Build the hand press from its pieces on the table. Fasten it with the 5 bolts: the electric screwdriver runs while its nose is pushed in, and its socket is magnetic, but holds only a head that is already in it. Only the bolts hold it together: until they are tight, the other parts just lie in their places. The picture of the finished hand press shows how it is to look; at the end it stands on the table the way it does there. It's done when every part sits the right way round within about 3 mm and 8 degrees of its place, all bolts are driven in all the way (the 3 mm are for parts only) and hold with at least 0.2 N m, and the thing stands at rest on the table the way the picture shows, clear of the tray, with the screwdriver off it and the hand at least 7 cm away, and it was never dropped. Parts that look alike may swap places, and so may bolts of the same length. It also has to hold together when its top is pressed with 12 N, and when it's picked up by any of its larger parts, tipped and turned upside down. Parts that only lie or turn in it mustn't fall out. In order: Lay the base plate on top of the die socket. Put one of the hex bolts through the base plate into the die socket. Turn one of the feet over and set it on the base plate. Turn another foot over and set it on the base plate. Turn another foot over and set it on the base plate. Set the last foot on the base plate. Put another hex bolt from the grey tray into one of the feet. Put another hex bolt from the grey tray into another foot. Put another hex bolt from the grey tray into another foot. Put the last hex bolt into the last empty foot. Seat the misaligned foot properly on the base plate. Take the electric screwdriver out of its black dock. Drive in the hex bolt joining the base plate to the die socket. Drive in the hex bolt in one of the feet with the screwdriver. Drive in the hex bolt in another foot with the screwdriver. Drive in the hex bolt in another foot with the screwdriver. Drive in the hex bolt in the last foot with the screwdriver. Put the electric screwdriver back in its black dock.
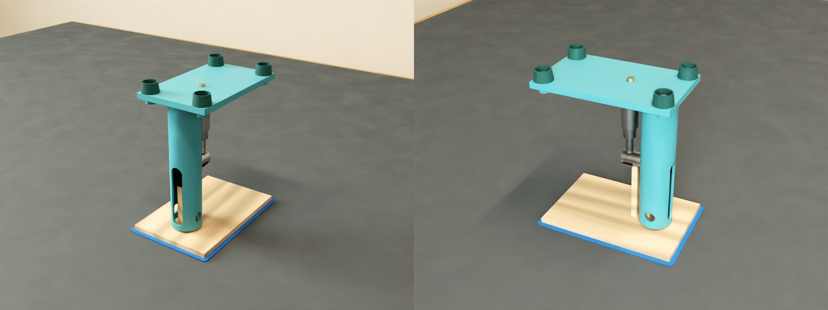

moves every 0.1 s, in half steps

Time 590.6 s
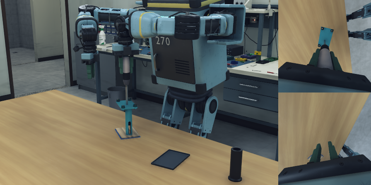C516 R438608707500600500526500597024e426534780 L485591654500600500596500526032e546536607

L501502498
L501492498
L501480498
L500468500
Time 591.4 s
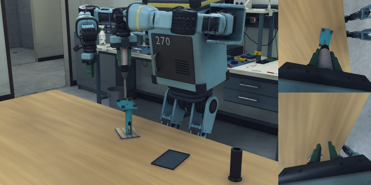C516 R438608707500600500526500597024e426534781 L483583656501600499596499526032e542532611

L457502545
L466506537
L481504521
hold
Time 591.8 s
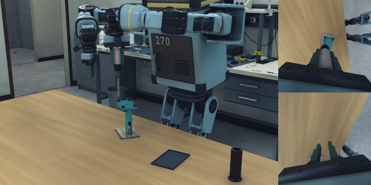C516 R438608707500600500526500597024e426534781 L475583665502600499597499526032e534532618

hold
hold
L500500500
hold
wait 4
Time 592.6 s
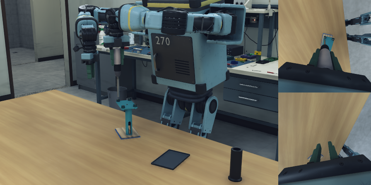C516 R438608707500600500526500597024e426534780 L475584665501600500597499526032e535532618

hold
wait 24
L499500504
L498504509
L497506513
